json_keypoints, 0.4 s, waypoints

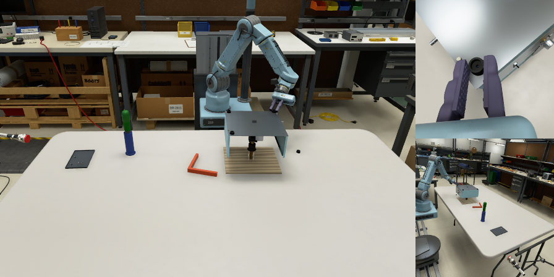R 532 223 212, 71 -49 -50, -57 -82 1, 18. Base. Camera 1881 -140 811, -87 4 -49, 4 100 1
{"arm": {"points": [447.0, 282.5, 272.2, 542.9, 238.7, 211.8, 521.5, 207.8, 212.0]}, "base": [0.0, 0.0, 0.000]}

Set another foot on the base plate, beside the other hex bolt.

{"arm": {"points": [447.1, 282.4, 269.6, 538.0, 231.4, 209.2, 526.6, 214.9, 209.3]}}
